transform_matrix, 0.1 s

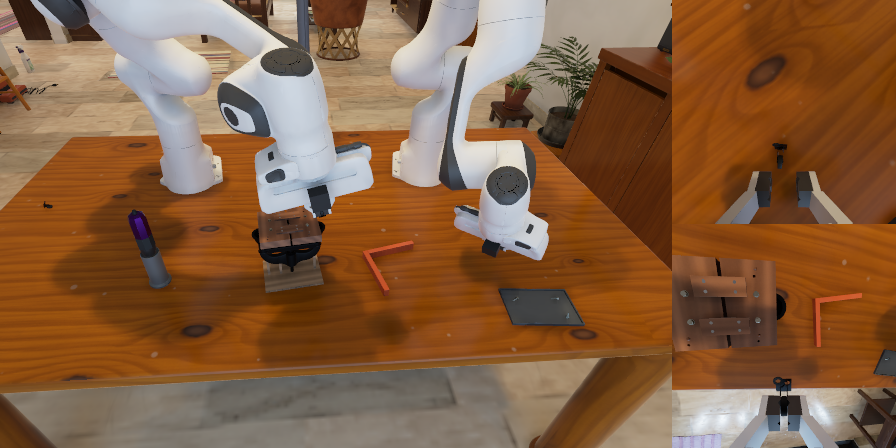R 534 22 233, -13 15 -98, -13 98 17, 6. L 444 443 46, -39 33 -86, 64 77 0, 20. Camera 1118 3 669, -78 6 -63, 7 100 1
right matrix: -0.983 -0.131 -0.131 0.534 -0.151 0.976 0.155 0.022 0.108 0.172 -0.979 0.233; gripper: 0.006
left matrix: -0.660 0.643 -0.389 0.444 0.554 0.766 0.326 0.443 0.508 0.000 -0.862 0.046; gripper: 0.020

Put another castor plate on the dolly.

right matrix: -0.951 -0.286 -0.116 0.529 -0.300 0.945 0.133 0.019 0.072 0.162 -0.984 0.230; gripper: 0.003
left matrix: -0.660 0.644 -0.387 0.444 0.556 0.765 0.325 0.443 0.506 0.000 -0.863 0.046
